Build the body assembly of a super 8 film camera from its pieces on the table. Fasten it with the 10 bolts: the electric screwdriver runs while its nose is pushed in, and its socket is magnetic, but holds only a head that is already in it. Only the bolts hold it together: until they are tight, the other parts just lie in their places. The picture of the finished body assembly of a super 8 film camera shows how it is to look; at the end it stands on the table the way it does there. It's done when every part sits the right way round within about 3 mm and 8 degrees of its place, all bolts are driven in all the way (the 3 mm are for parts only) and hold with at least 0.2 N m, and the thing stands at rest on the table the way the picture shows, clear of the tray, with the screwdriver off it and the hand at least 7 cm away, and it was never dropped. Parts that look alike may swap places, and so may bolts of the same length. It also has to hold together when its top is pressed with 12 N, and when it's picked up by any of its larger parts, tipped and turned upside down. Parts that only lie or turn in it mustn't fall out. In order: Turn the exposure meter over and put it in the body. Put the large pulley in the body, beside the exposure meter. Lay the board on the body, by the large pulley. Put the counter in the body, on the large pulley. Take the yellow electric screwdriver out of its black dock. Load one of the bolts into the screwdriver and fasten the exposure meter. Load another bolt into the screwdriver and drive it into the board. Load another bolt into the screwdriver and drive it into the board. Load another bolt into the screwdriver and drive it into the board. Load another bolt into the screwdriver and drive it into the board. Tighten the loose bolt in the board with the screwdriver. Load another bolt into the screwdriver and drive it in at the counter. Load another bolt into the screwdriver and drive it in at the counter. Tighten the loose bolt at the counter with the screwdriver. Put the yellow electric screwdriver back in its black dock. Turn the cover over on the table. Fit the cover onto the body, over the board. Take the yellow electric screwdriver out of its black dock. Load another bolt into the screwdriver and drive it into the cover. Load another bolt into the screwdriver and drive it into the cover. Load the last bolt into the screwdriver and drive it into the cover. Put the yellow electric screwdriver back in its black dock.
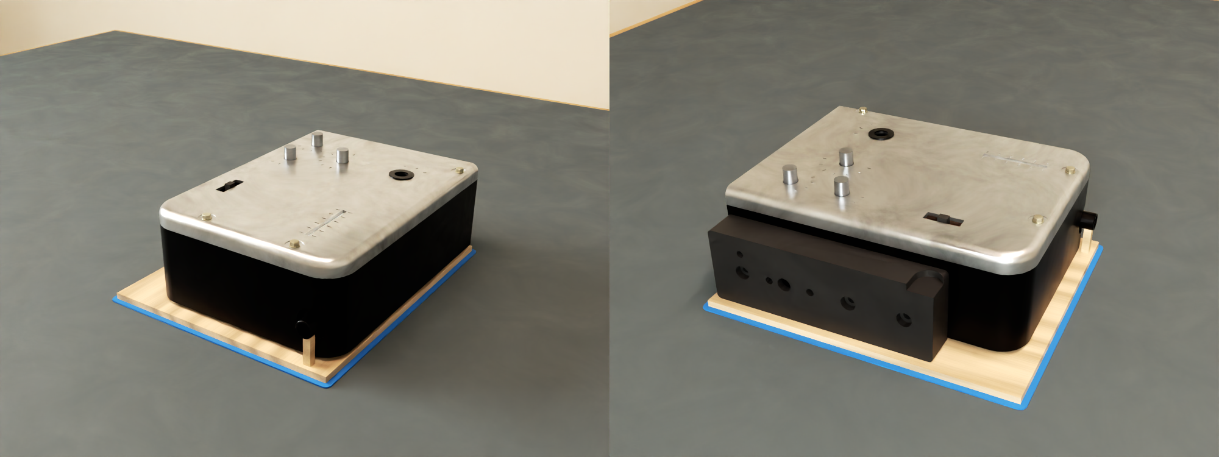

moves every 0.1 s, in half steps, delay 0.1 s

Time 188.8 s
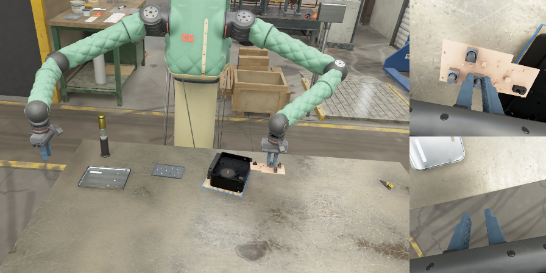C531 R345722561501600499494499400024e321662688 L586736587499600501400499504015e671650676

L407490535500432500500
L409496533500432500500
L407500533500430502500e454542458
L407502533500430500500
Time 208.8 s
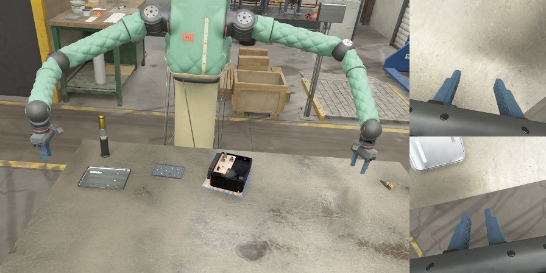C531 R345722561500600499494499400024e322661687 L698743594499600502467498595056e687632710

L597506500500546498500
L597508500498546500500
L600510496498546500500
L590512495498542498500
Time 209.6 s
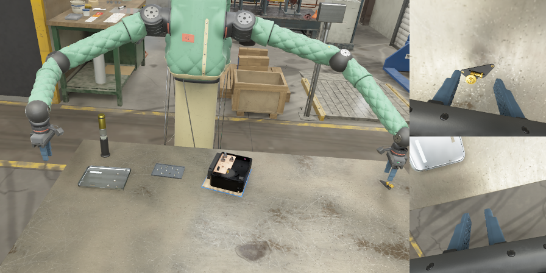C531 R345722561500600499494499400024e322662687 L734749592500600502523499597056e682642698

L502496502
hold
hold
hold
hold
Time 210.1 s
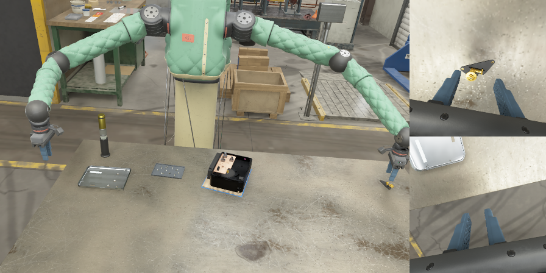C531 R345722561500600499494499400024e322662687 L735750592500600501525499597056e682643697

hold
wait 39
L498496502500500500494
L498500502500502500500
L498508502500502500489
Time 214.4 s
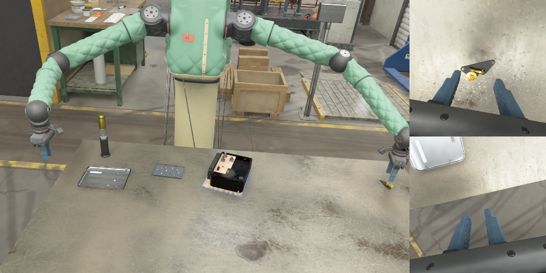C531 R345722561500600499494499400024e322662687 L735750592500600501525499597056e682643697

L498518502500502500500
L496526501500502500488
L495530503e481524468
L497528504
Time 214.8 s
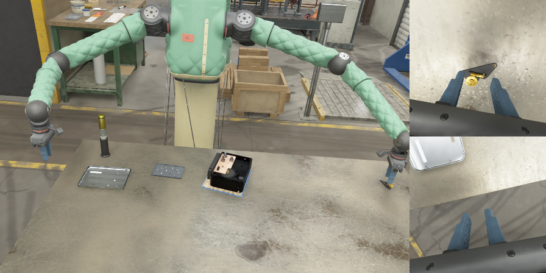C531 R345722561500600499494499400024e322662687 L734755592500600501527499596044e681645695

L496520501
L498516502
L498508502
L498502502
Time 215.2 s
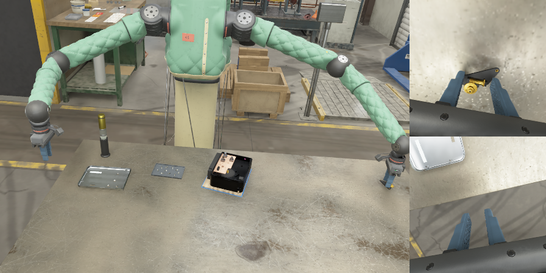C531 R345722561500600499494499400024e322661687 L734760592500600501527499596044e679648693

L498498502
hold
L498496502500502500460
L498496502500502500460
L497496504500500500460
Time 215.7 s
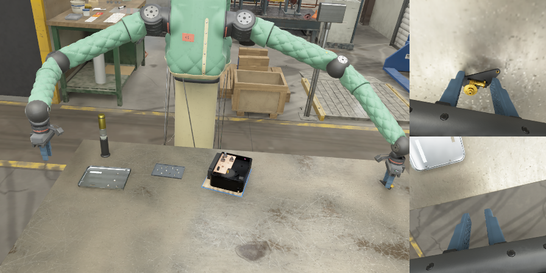C531 R345722561500600499494499400024e322661687 L734761592500600501527499596044e678649692

L497496504500500500460
hold
hold
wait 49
L498490502
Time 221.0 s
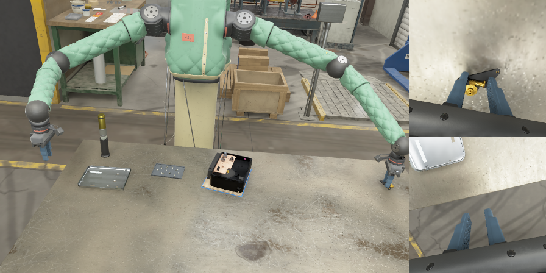C531 R345722561500600499494499400024e322661687 L734761592500600502527499596033e678649692

L497484504
L491474505498496500500
L481466505498492500500
L463460504500486500500
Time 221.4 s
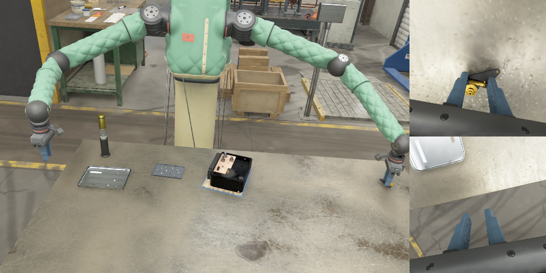C531 R345722561500600499494499400024e322661687 L733758592500600501526499597033e680647694

L441460500500480500500
L421464499500474500500
L403468496500468500500
L395472495500464500500
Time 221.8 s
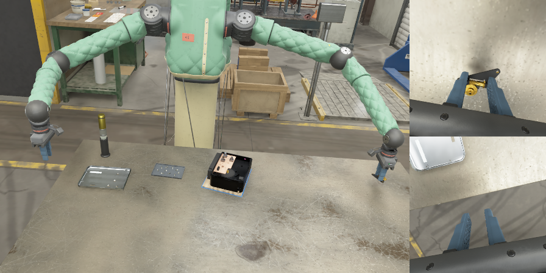C531 R345722561501600499494499400024e322661687 L720751592501600501510499600033e684640701

L391474494500462500500e504484501
L390474494500462502500
L388474493500462502500
L393476498500464502500
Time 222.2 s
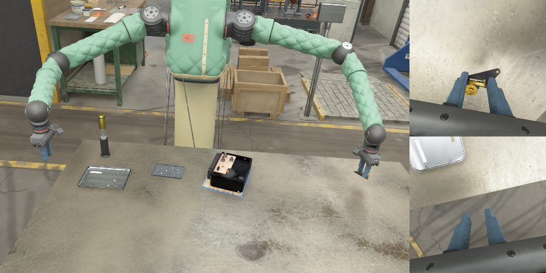C531 R345722561501600499494499400024e322662687 L697746590501600501482499598033e686635705

L393478498500464500500
L395480497502462500500
L394482492500464502500
L390482490500464502500
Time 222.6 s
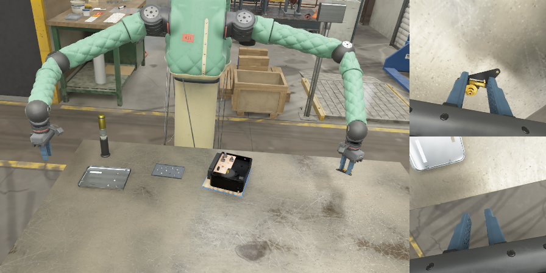C531 R345722561500600499494499400024e322662687 L675742589500600501456499590033e686634706

L388480489500462500500
L392480492500462500500e486514461
L397482497500462500500
L397482495500464500500
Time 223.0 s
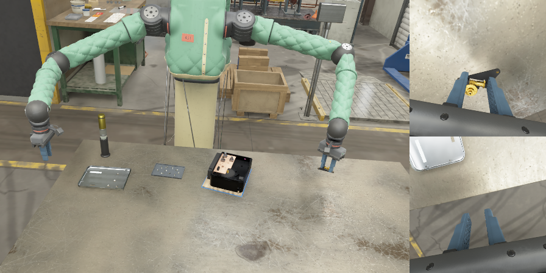C531 R345722561500600499494499400024e322662687 L652739587500600501433499574033e685636702

L395486497500462500500
L395488495500462500500
L389494496500464502500
L387494495500464502500e471530444
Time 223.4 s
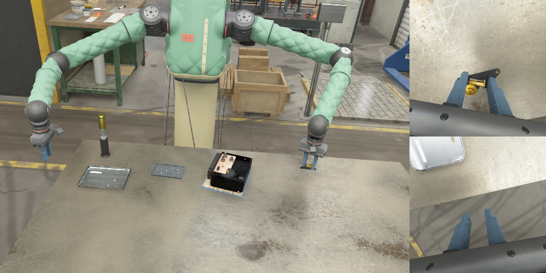C531 R345722561501600499494499400024e322661687 L630737586500600501415500553033e682639696

L387492497500462500500
L391490496498462500500
L393490494498462500500
L399490495500462500500e462532439
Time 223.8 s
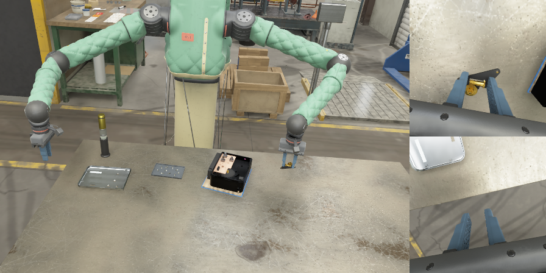C531 R345722561501600499494500400024e322661687 L606736585500600500404500528033e677645686

L395494499500462500500
L394496501500464502500
L395498499500464502500
L395498495498462500500e446540432
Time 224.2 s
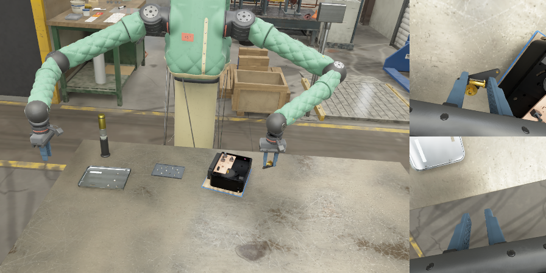C531 R345722561501600499494499400024e322661687 L584735584499600500400499500033e670651675

L391500496498462500500
L391500494500464500500
L396502493500464502500
L408508493498466502500
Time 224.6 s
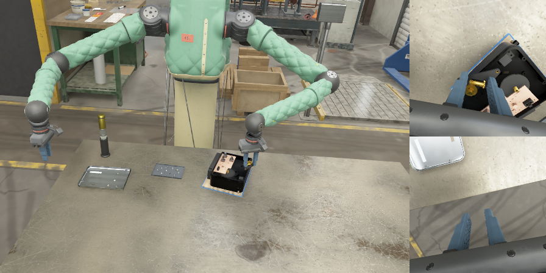C531 R345722561501600499494499400024e321662688 L561735583500600500404500473033e659659663

L426512496498472500500e441534454
L447516499500482500500
L467518501500488502500
L488518502
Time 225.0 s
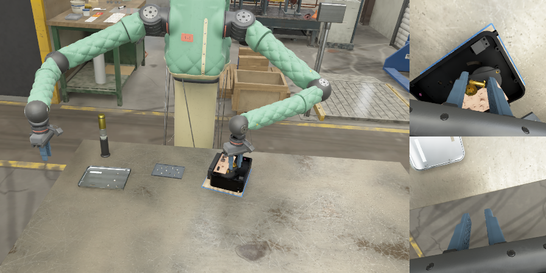C531 R345722561501600499494499400024e321661688 L546739582500600500410500456032e648666654

L496512501
L502506502
hold
hold
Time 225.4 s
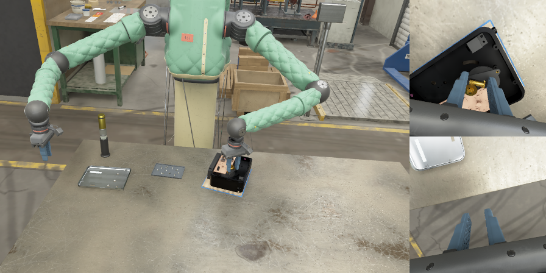C531 R345722561501600499494499400024e321661688 L545742582500600499411499455032e646669654

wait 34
L500500500
L500504500
L502508502
L502510502
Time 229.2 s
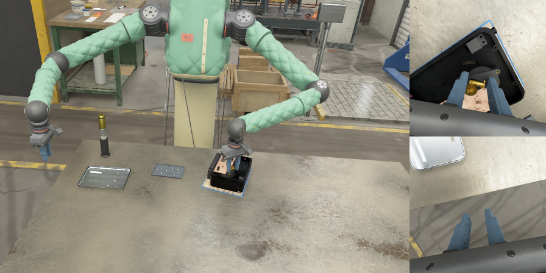C531 R345722561501600499494499400024e321661688 L545742582500600499411499455032e646669654

L502512502
L502510502
L502508502
L500504502
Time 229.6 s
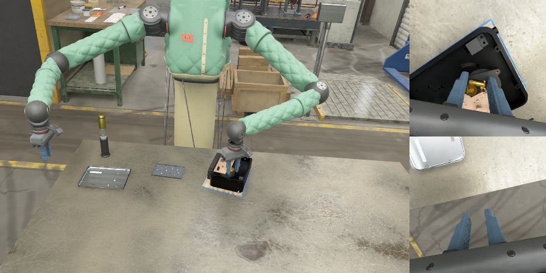C531 R345722561501600499494499400024e321661688 L545745582500600499411499455032e646670654

L499502504
hold
L501500504
hold
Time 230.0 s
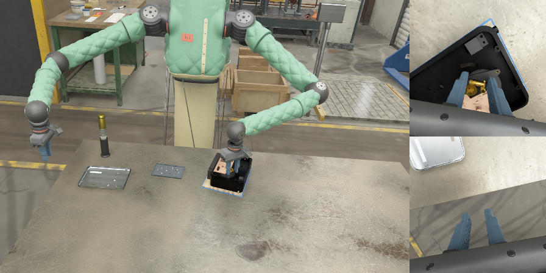C531 R345722561501600499494499400024e321661688 L544746582499600499411499455032e646670654

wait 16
L501498504500500498515
L501498504500500498506
hold
hold
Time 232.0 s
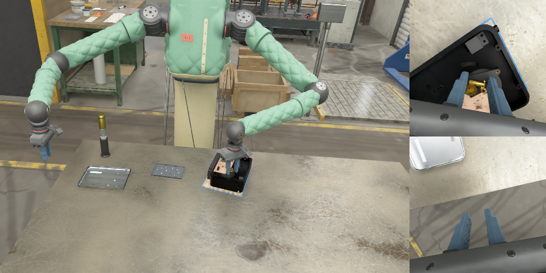C531 R345722561501600499494499400024e321661688 L544746582500600499411500455038e646671654

hold
L502494500
L502488502
L502480502
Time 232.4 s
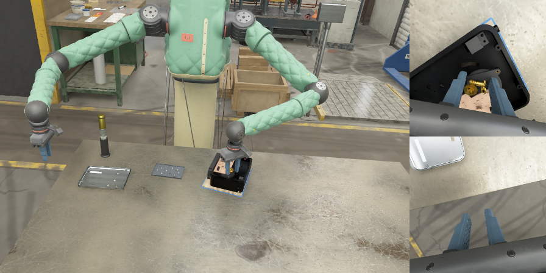C531 R345722561501600499494499400024e321661688 L544746582500600499411500455038e645670654

L502474502
L500470500e494488487
L500472500
L502474500
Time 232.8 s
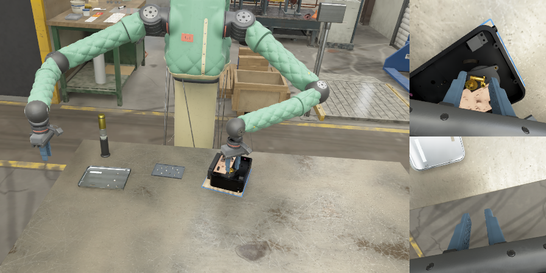C531 R345722561501600499494499400024e321661688 L544741582500600499411500455038e646668654

L504482503
hold
L502496502
hold
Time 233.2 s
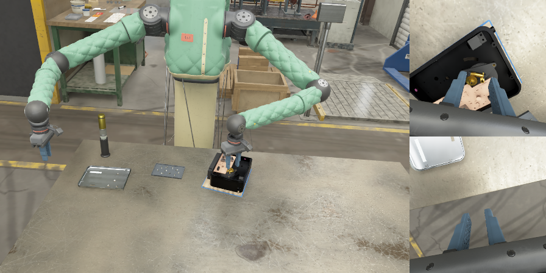C531 R345722561501600499494499400024e321661688 L544738582500600499411500455038e647667653

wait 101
L500496502500500500504
L491490507
L478480511500502502500
L461466514500504502500
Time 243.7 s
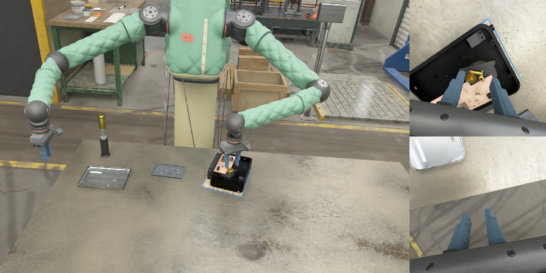C531 R345722561501600499494499400024e321661688 L543736583500600499411500455042e646667653

L446454517500506500500
L431444523500506500500
L425442526500506500503e451496453
L420438529502508500500
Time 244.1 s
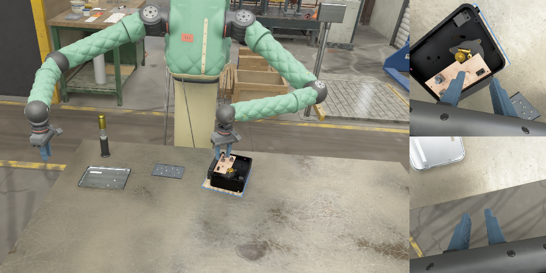C531 R345722561501600499494499400024e321661688 L530727586500600499409499458046e641667648

L420436529502508500500
L420438529500508500500
L418438529500508500504
L418442527500508500500e431492450
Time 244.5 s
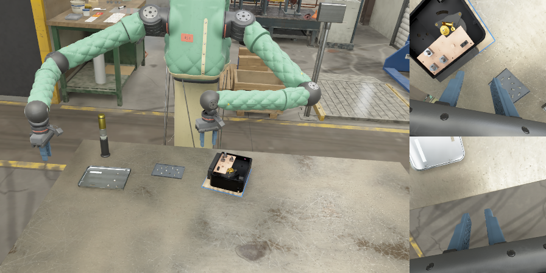C531 R345722561501600499494499400024e321661688 L513714592500600499407500464050e631665639

L419444525500508502500
L419448523500508502500
L417450523502510500505
L414452526502510500500
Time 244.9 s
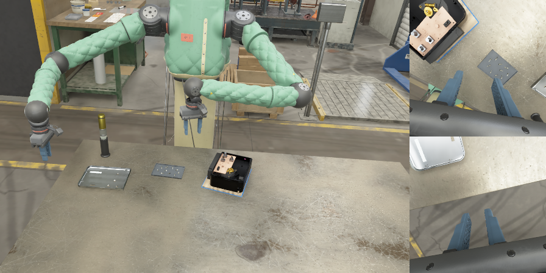C531 R345722561501600499494499400024e321661688 L495703597500600499405499470055e617664629

L412456532500508500500e415478453
L410458532500508502500e418448448
L410460532500508500504
L409462533500510500500e407474464
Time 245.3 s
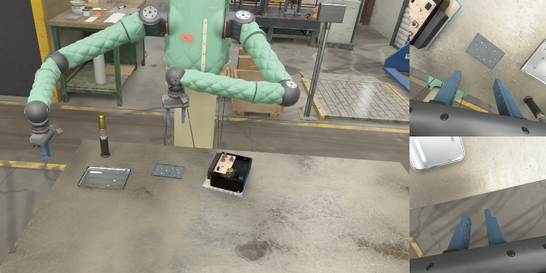C531 R345722561501600499494499400024e321661688 L475694602500600500403500476059e600658619

L409468537500510502500e406470466
L407474535500510502500
L405482537500510502504e398488477
L403488533500510500500
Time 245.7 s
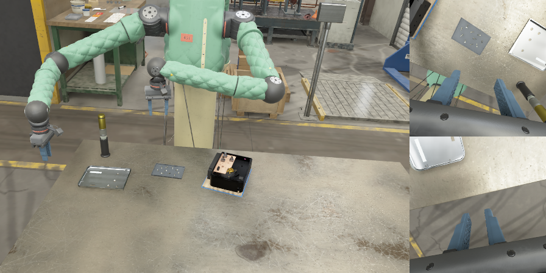C531 R345722561501600499494499400024e321661688 L455689610500600500401500483063e581651612

L401494532500510500500
L403500534502508502500
L405500535500508502500
L408502531500510502500e398500501
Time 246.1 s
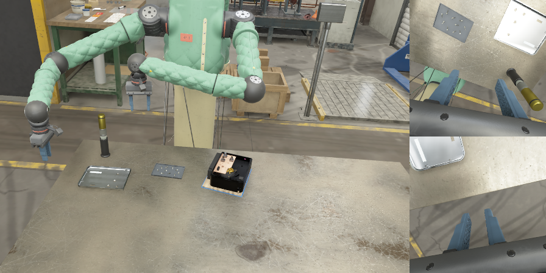C531 R344722561501600499494499400024e321661688 L434688616499600501401499490062e560651609

L406506529500510502500
L406510527500510502500
L406514529500510502500
L407518533500510502500e399504520
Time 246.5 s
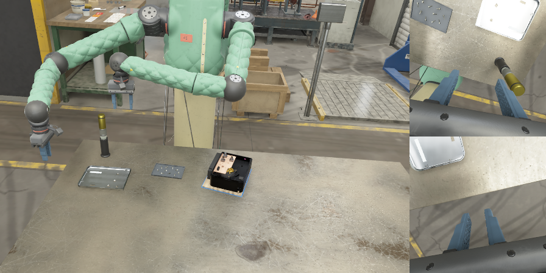C531 R345722561501600499494499400024e321661688 L413690622499600501400499497062e539651610

L411522536500508502500
L422518532498508502500
L437514528500506500500
L454508521500504500500
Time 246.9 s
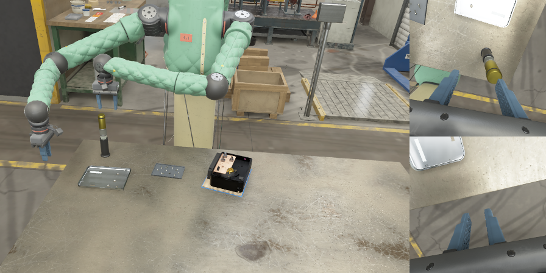C531 R345722561501600499494499400024e321661688 L394695628499600501400499504062e521652614

L474504512500502502500
L491500507
hold
hold
